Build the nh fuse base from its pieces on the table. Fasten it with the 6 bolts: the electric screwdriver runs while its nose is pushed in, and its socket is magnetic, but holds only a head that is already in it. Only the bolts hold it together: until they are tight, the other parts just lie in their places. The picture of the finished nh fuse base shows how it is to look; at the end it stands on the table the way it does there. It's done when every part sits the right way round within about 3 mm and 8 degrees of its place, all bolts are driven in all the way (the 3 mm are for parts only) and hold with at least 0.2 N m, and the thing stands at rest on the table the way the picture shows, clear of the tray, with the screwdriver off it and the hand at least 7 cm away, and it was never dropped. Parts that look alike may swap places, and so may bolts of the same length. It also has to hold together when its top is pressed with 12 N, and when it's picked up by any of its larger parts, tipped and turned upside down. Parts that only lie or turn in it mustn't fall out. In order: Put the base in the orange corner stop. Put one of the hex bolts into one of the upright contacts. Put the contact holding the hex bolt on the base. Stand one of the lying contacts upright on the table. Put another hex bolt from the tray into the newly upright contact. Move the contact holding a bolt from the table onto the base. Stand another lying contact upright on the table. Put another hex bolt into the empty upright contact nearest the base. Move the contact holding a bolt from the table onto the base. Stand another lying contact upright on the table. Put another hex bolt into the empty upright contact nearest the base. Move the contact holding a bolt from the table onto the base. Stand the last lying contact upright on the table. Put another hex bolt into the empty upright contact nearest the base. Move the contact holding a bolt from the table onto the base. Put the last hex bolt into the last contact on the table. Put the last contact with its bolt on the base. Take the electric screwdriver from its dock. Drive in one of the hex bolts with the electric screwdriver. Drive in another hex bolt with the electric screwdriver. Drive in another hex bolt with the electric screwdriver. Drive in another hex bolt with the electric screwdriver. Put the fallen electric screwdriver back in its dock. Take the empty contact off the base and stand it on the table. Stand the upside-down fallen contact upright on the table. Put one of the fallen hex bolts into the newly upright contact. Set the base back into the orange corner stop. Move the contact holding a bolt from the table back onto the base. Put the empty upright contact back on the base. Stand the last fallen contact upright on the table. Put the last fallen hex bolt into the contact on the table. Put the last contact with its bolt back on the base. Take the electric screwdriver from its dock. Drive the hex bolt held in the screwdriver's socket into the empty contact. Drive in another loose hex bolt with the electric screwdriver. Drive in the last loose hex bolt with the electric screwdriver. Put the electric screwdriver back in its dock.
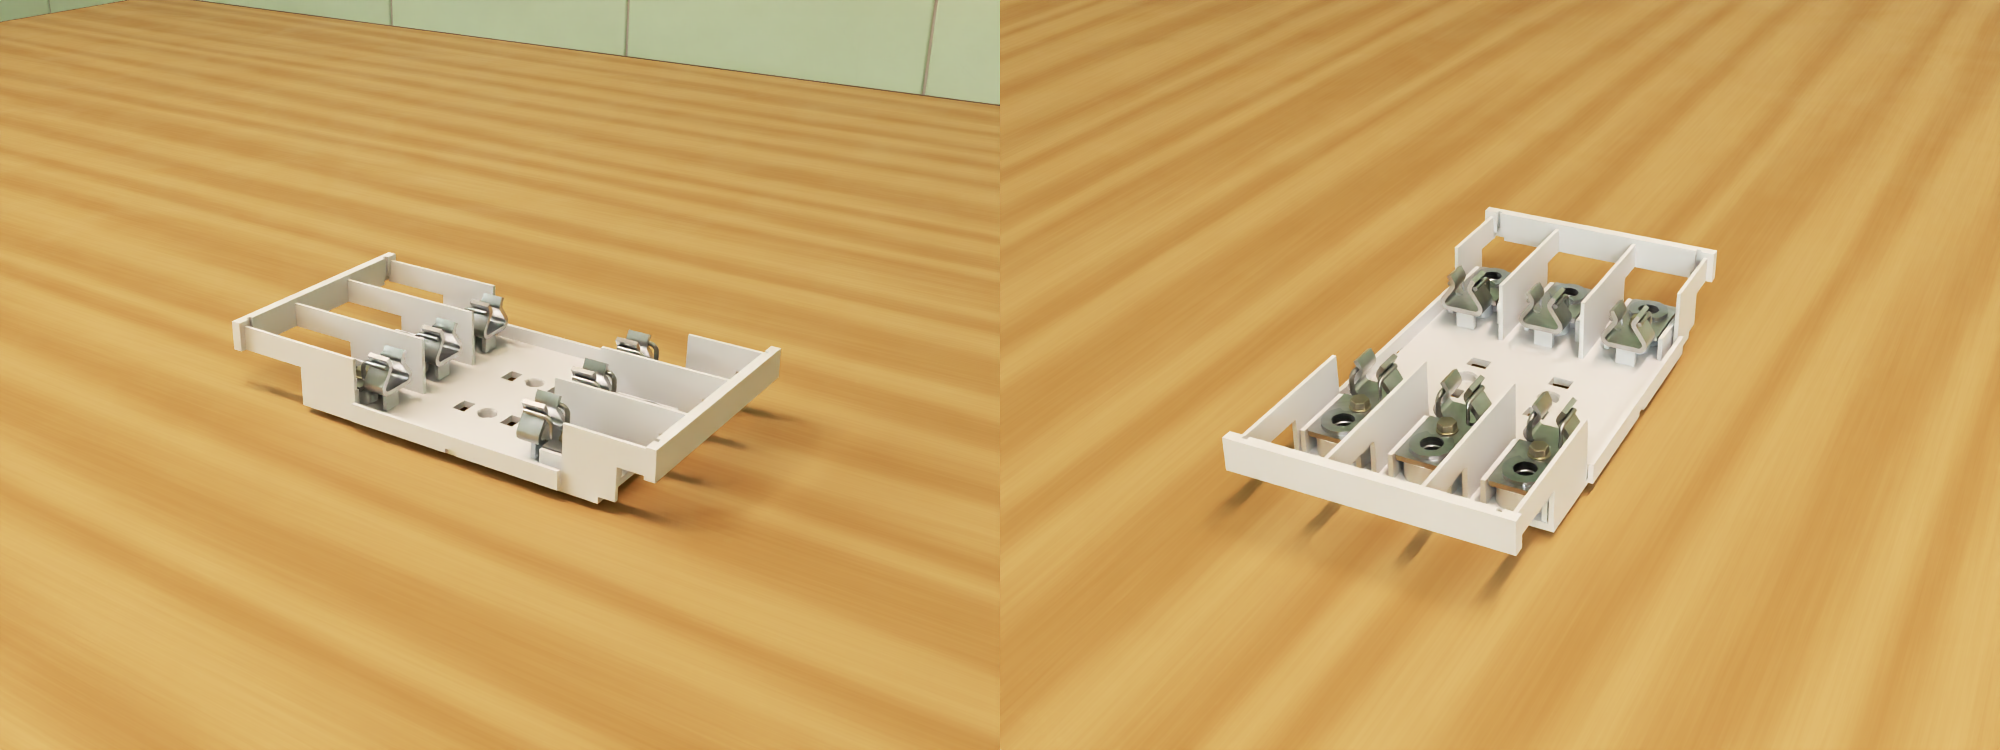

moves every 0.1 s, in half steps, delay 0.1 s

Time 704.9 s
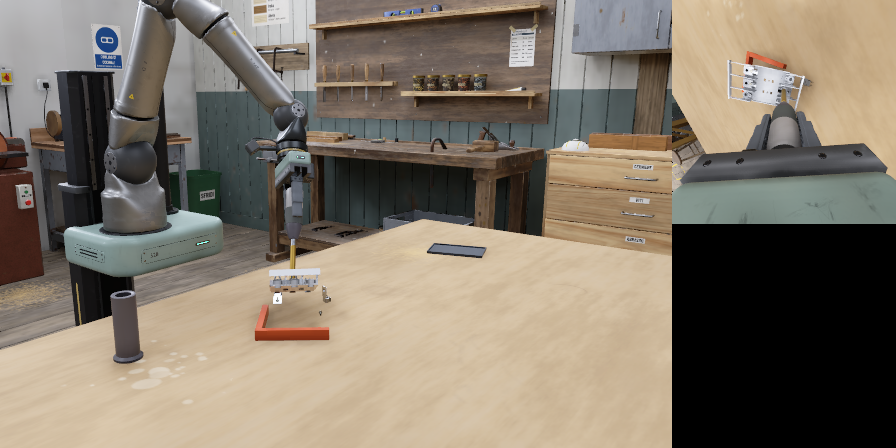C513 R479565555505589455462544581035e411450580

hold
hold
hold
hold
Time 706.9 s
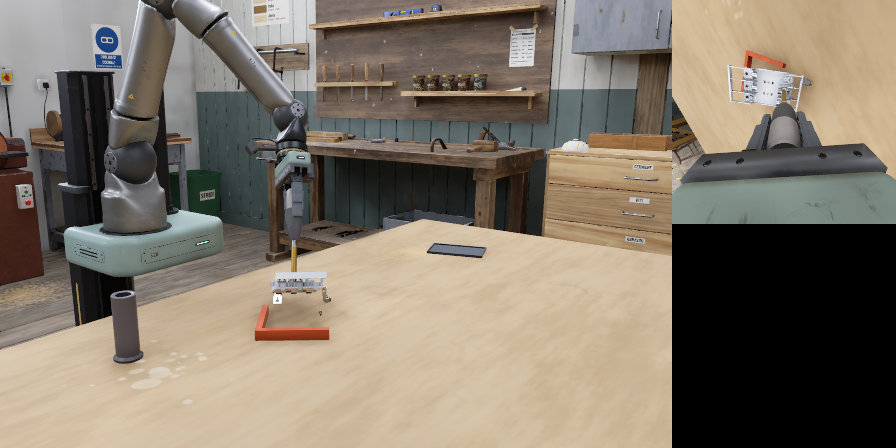C513 R479565555506589456461543582036e411449580

hold
hold
hold
hold
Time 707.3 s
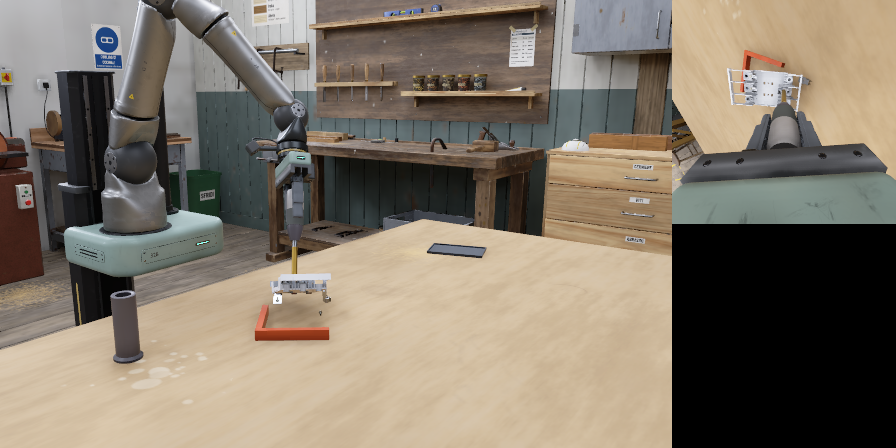C513 R479565555505589455462543582036e411450580

hold
hold
hold
hold
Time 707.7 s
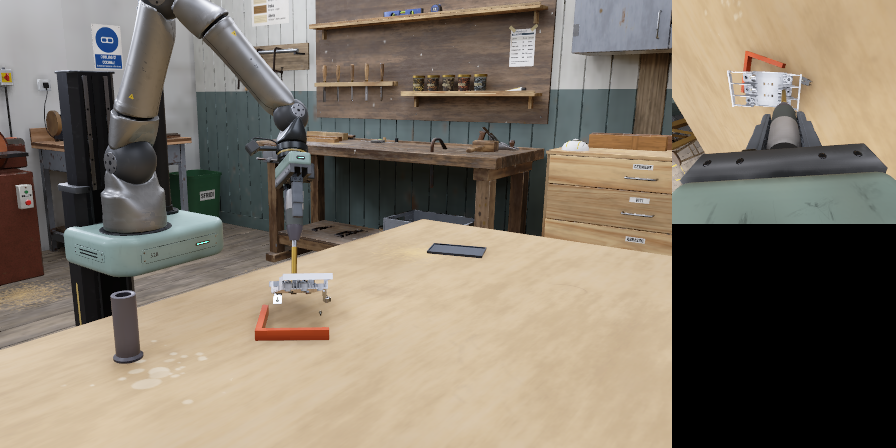C513 R479565555505589455462544582036e411450580

hold
hold
hold
hold
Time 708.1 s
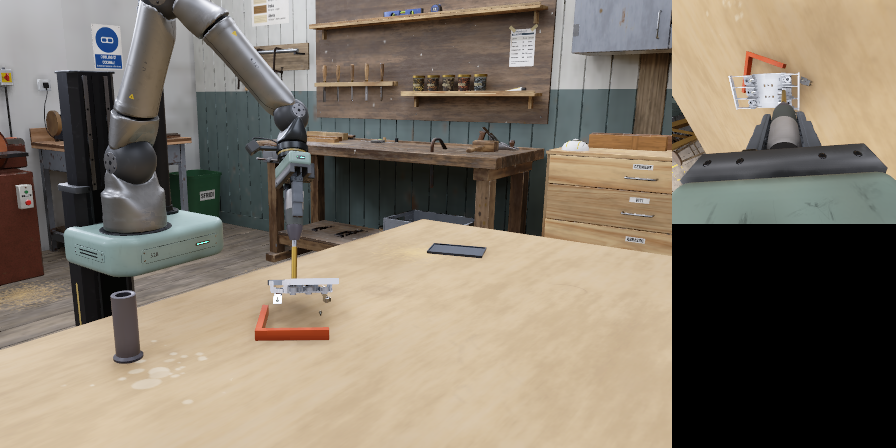C513 R479565555505589454462545581036e411450580

hold
hold
hold
hold
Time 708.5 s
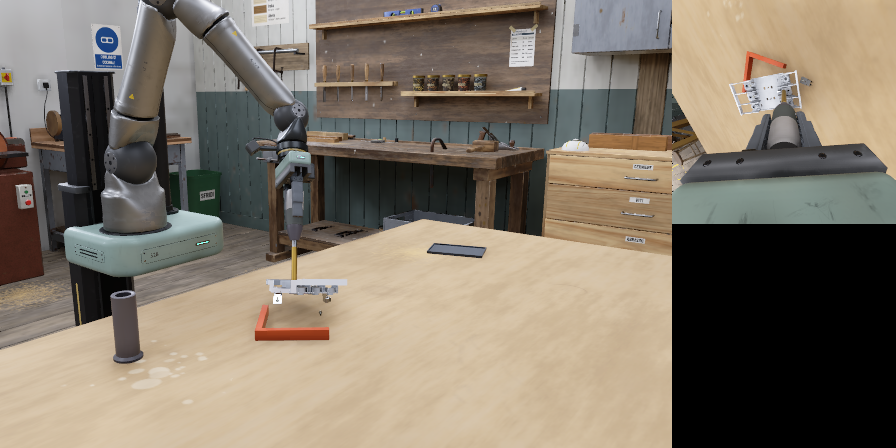C513 R479565555505589454462544581036e411450580

hold
R500498500
R500498500
R498496500
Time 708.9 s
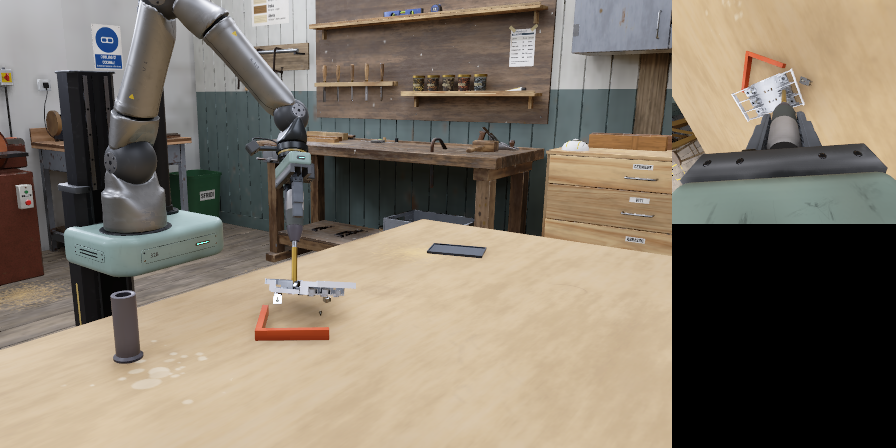C513 R479565555505589455462543582036e411450580

hold
hold
hold
hold
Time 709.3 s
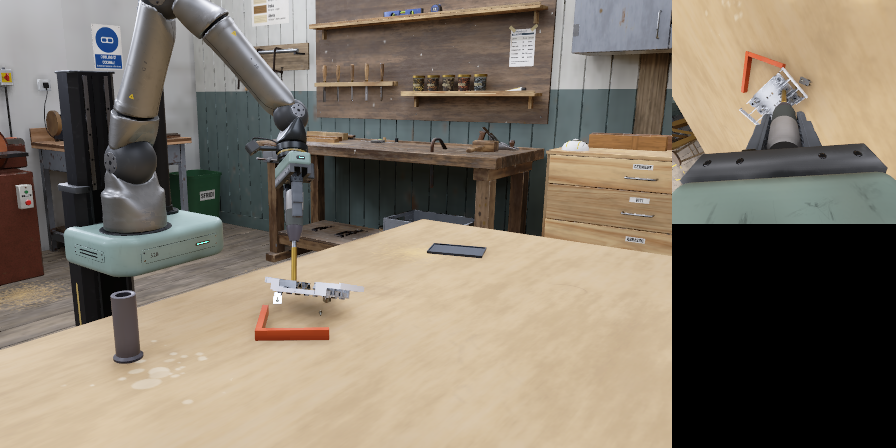C513 R479565555505589455462544582036e411449580

hold
hold
R502498498
R500498500
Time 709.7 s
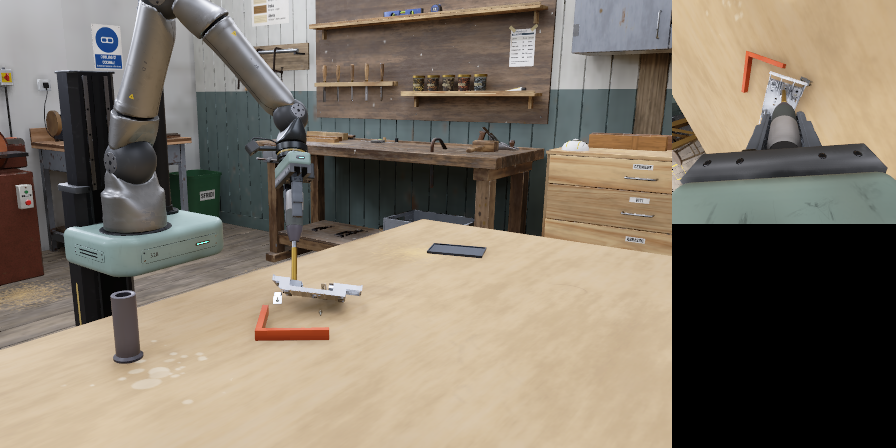C513 R479565555505589454462544581036e411450580

hold
hold
hold
hold
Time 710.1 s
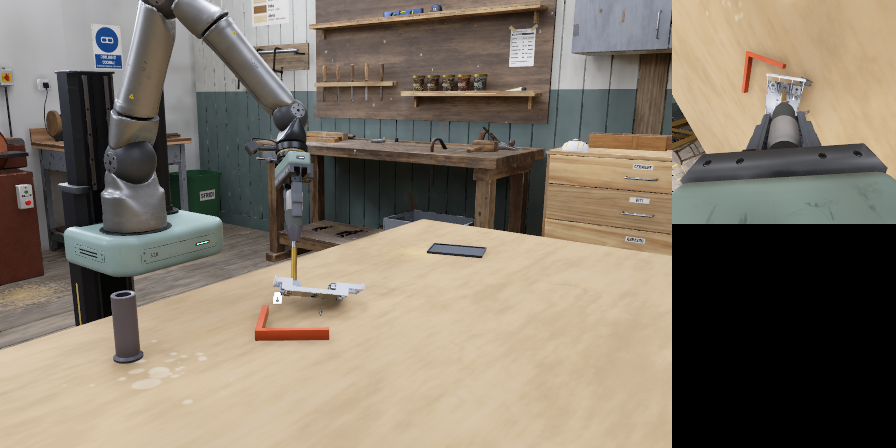C513 R479565555505589454462544581036e411449580

hold
hold
hold
hold
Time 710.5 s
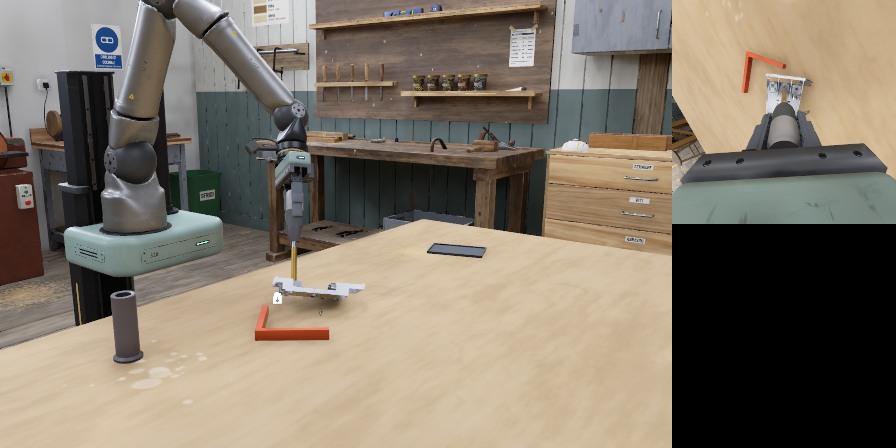C513 R479565555505589454462544581035e411449580

hold
hold
hold
hold
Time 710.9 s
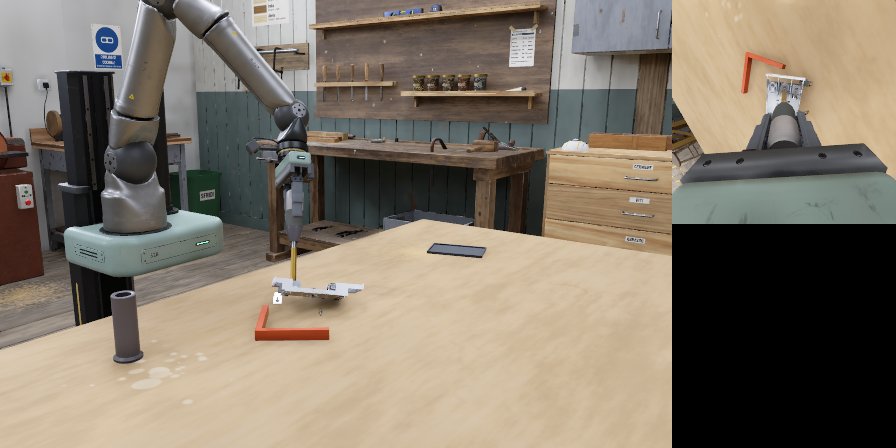C513 R479565555504589455462543582036e411450580

hold
hold
hold
hold
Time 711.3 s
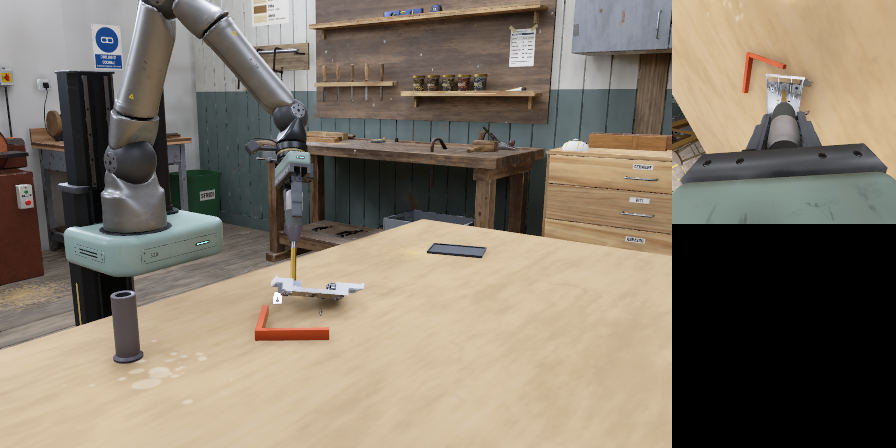C513 R479565555505589454462544581036e411450580

hold
hold
hold
hold
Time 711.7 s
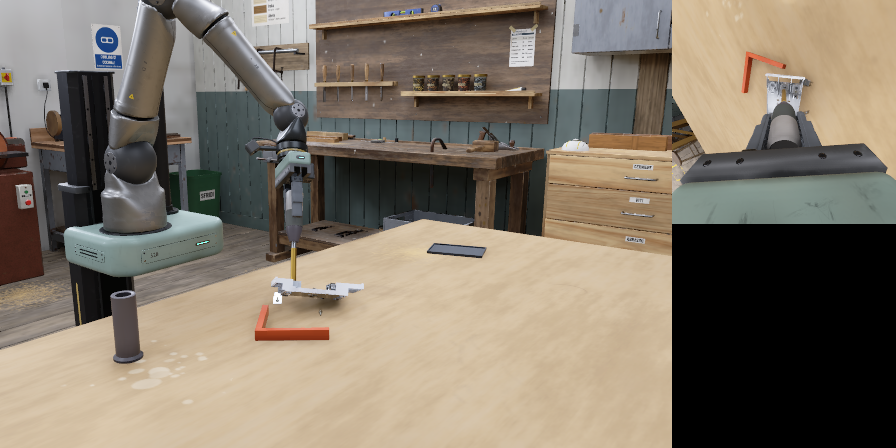C513 R479565555505589454462544582035e411450580

hold
hold
hold
hold
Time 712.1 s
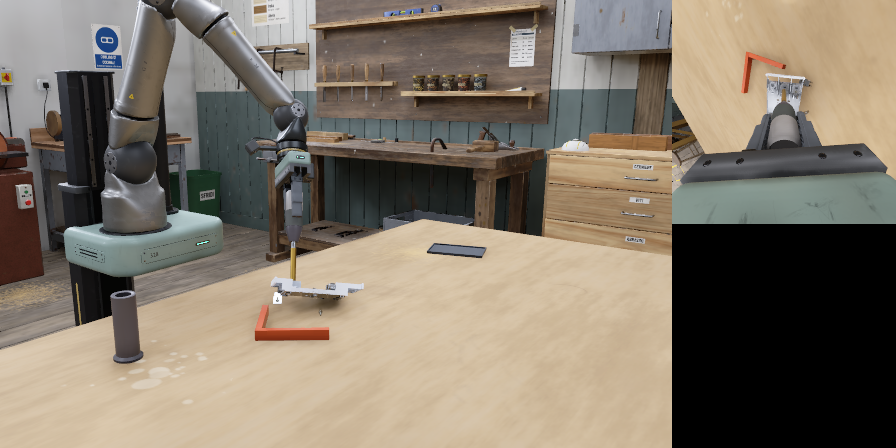C513 R479565555505589455462544582036e411449580

hold
hold
hold
hold
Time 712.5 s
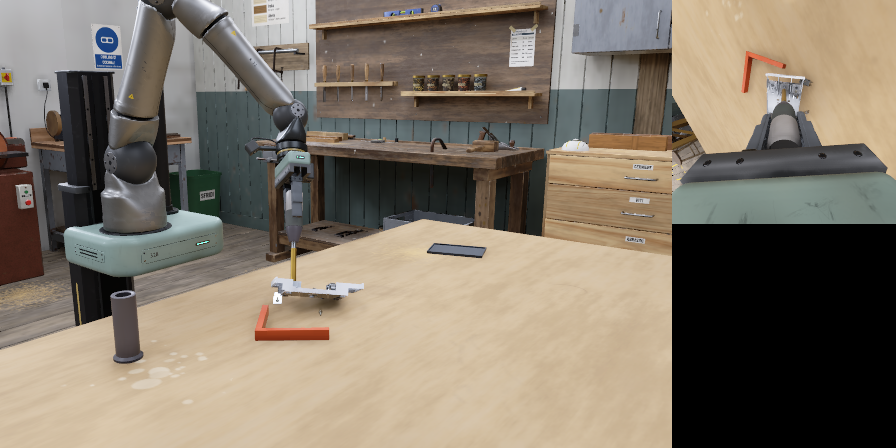C513 R479565555505589454462544581036e411449580

hold
hold
R500498502
hold
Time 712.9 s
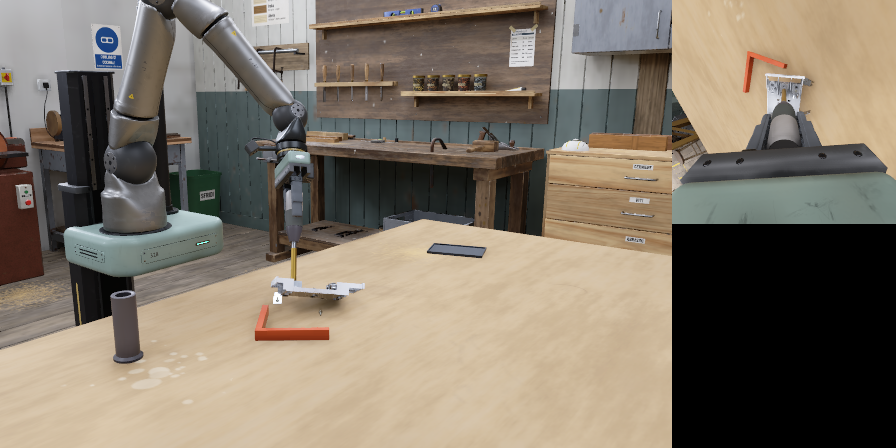C513 R479565555505589454462545581036e411449581

hold
hold
hold
hold
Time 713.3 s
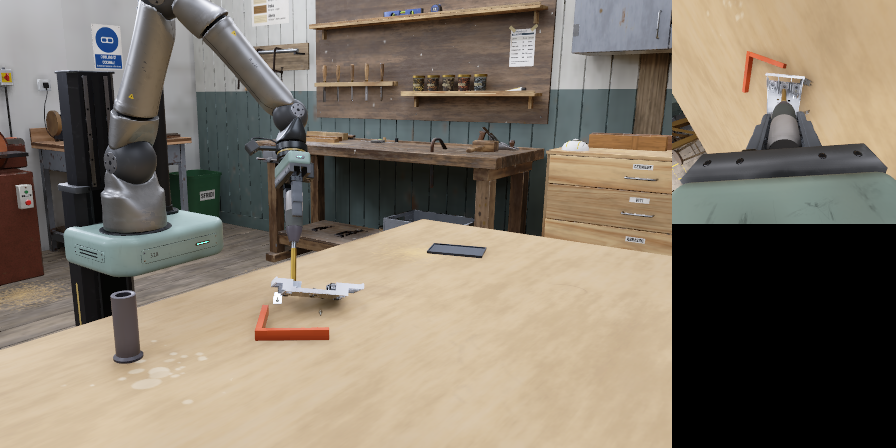C513 R479565555506589454462545581035e411449581

hold
hold
hold
hold
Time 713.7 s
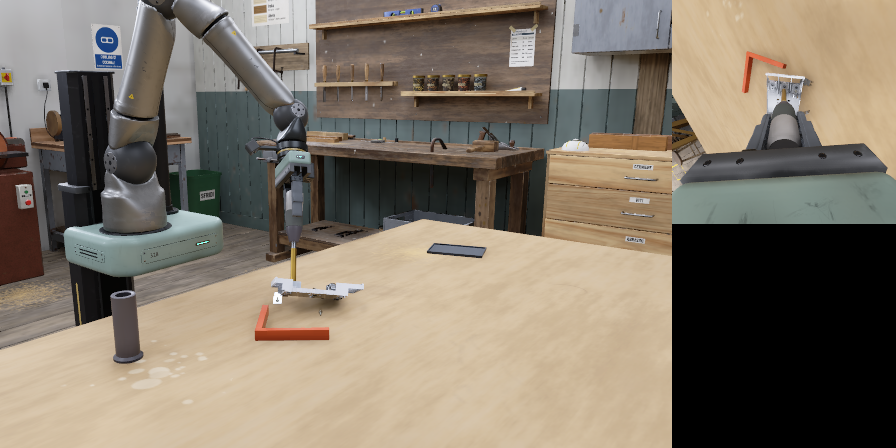C513 R479565555505589454462544581036e411450580

hold
hold
hold
hold
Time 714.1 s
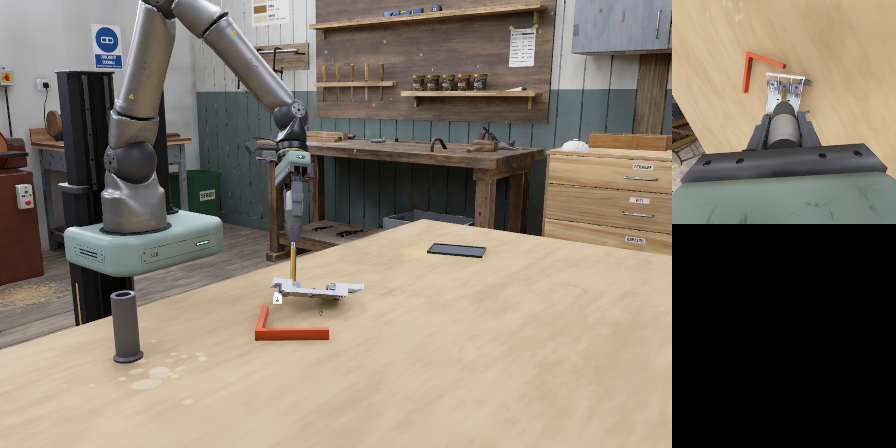C513 R479565555505589454462544581036e411449580

hold
R500500500
hold
R500498500
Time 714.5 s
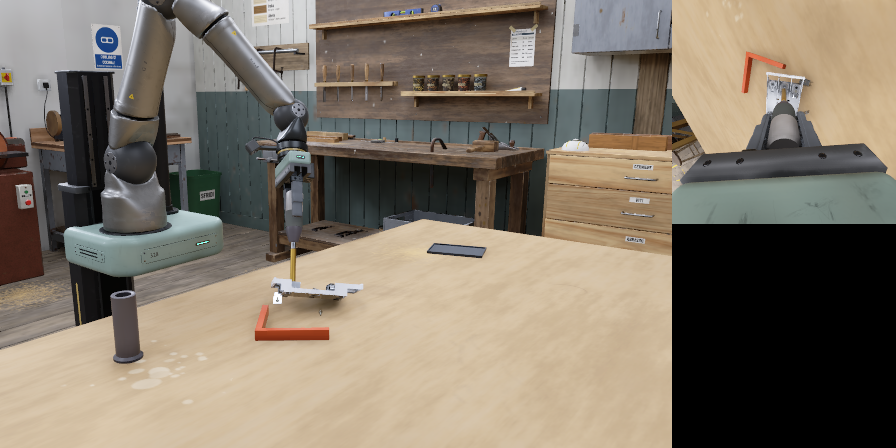C513 R479565555505589454462544581036e411449580

hold
hold
hold
hold
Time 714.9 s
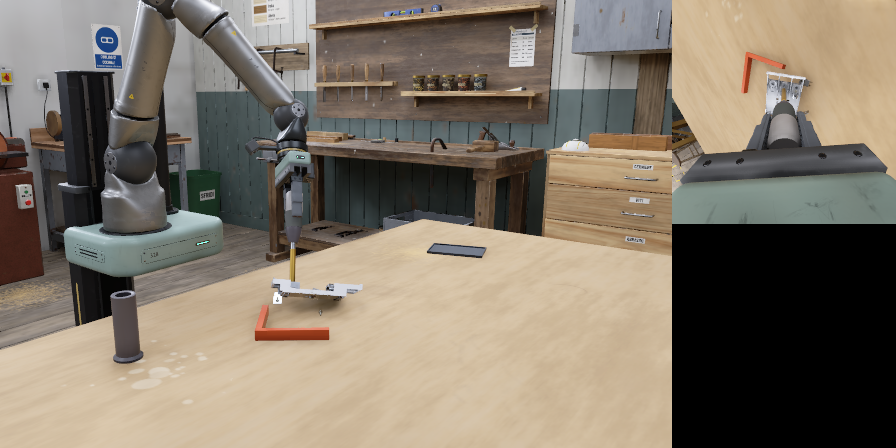C513 R479565555505589455462544582036e411449580

hold
hold
hold
R502500500
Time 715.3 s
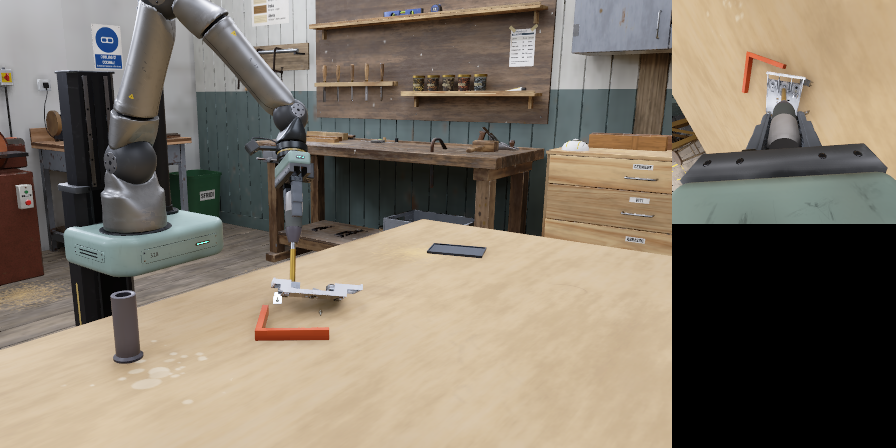C513 R479565555505589454462544581036e411449580

R500498502
R500500500
R500498500
hold
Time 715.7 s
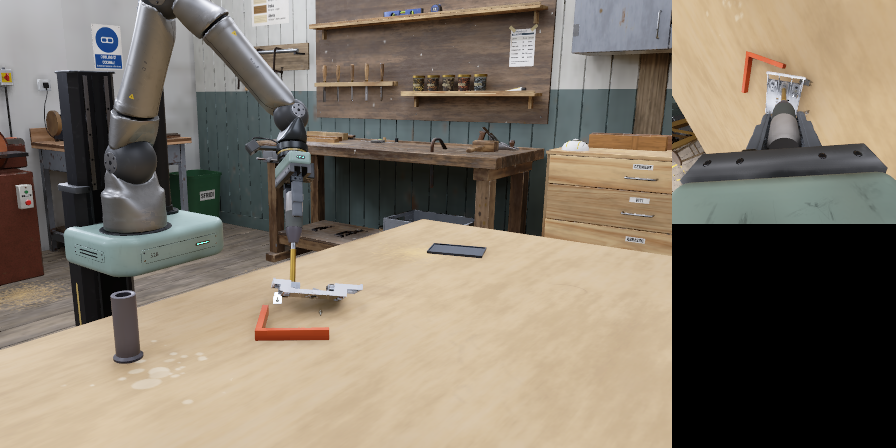C513 R479565555505589455462544582035e411449581

hold
hold
hold
hold
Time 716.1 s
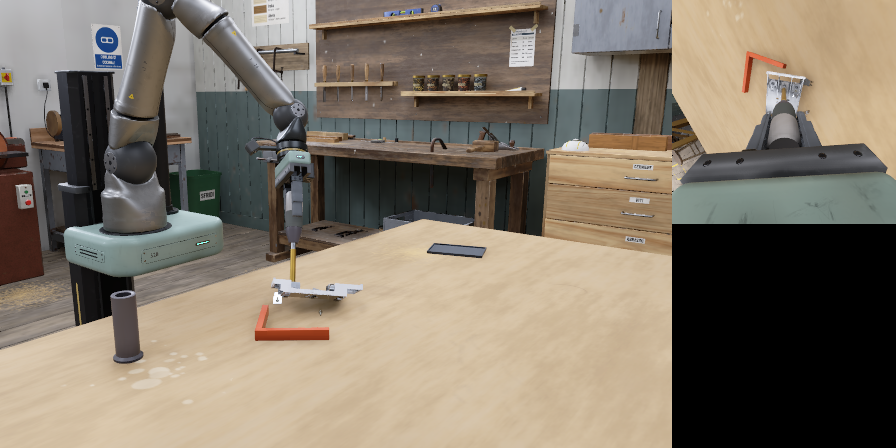C513 R479565555506589454462544581036e411449581

hold
hold
hold
hold
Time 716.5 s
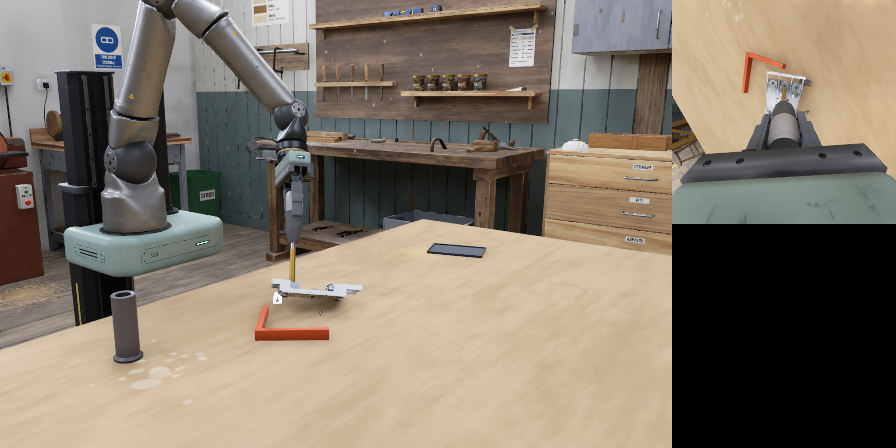C513 R479565555505589455462544582036e411450580

hold
hold
hold
hold
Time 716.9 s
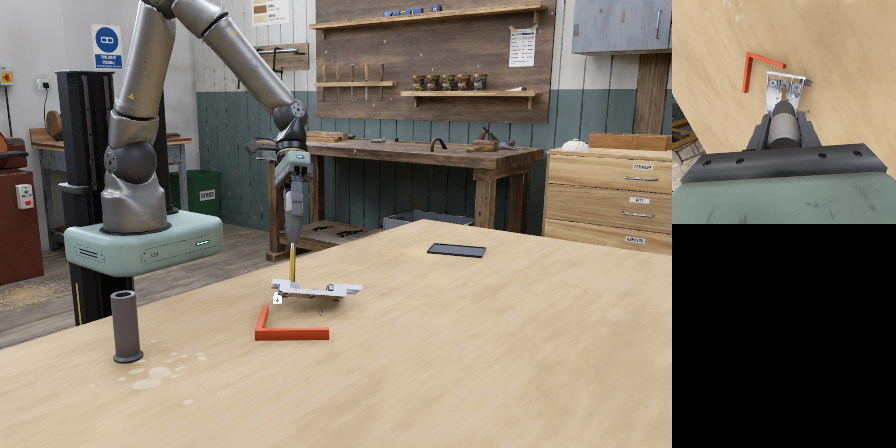C513 R479565555505589454462544581036e411449580

R500500500
R502498498
hold
hold
